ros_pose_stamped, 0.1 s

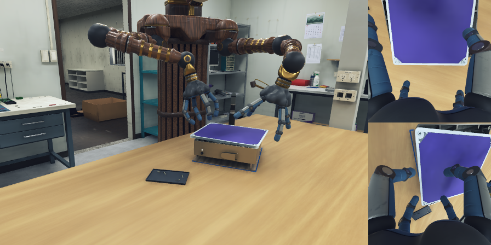R 591 -148 925, 26 24 -93, 96 -6 26, 102, tips 0 -61 179, 61 0 179, 0 60 179, -61 0 179. L 793 37 925, -24 -23 -94, -97 6 23, 195, tips 0 111 179, 144 0 160, 0 -109 179, -143 0 160. Base. Camera 1654 -655 1198, -91 34 -25, 35 94 1
right_pose: {position: {x: 0.5912, y: -0.1477, z: 0.9255}, orientation: {x: 0.706, y: 0.685, z: 0.181, w: 0.005}}
right_gripper: {position: 0.1016}
right_thumb: {thumb_x: 0.0000, thumb_y: -0.0607, thumb_z: 0.1790}
right_index: {index_x: 0.0607, index_y: 0.0000, index_z: 0.1790}
right_middle: {middle_x: 0.0002, middle_y: 0.0604, middle_z: 0.1787}
right_ring: {ring_x: -0.0606, ring_y: 0.0003, ring_z: 0.1792}
left_pose: {position: {x: 0.7927, y: 0.0370, z: 0.9252}, orientation: {x: 0.687, y: -0.707, z: -0.001, w: 0.170}}
left_gripper: {position: 0.1954}
left_thumb: {thumb_x: 0.0000, thumb_y: 0.1112, thumb_z: 0.1787}
left_index: {index_x: 0.1436, index_y: -0.0002, index_z: 0.1597}
left_middle: {middle_x: 0.0002, middle_y: -0.1090, middle_z: 0.1792}
left_ring: {ring_x: -0.1433, ring_y: 0.0003, ring_z: 0.1599}
base: {forward: 0.0000, left: 0.0000, turn_left: 0.000}

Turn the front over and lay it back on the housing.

right_pose: {position: {x: 0.5914, y: -0.1477, z: 0.9254}, orientation: {x: 0.706, y: 0.685, z: 0.181, w: 0.005}}
right_gripper: {position: 0.1078}
right_thumb: {thumb_x: 0.0000, thumb_y: -0.0657, thumb_z: 0.1800}
right_index: {index_x: 0.0697, index_y: 0.0000, index_z: 0.1811}
right_middle: {middle_x: 0.0002, middle_y: 0.0654, middle_z: 0.1797}
right_ring: {ring_x: -0.0696, ring_y: 0.0003, ring_z: 0.1812}
left_pose: {position: {x: 0.7928, y: 0.0370, z: 0.9251}, orientation: {x: 0.687, y: -0.707, z: -0.001, w: 0.170}}
left_thumb: {thumb_x: 0.0000, thumb_y: 0.1102, thumb_z: 0.1787}
left_index: {index_x: 0.1464, index_y: -0.0003, index_z: 0.1571}
left_middle: {middle_x: 0.0002, middle_y: -0.1095, middle_z: 0.1790}
left_ring: {ring_x: -0.1458, ring_y: 0.0004, ring_z: 0.1574}
base: {forward: 0.0000, left: 0.0002, turn_left: 0.000}
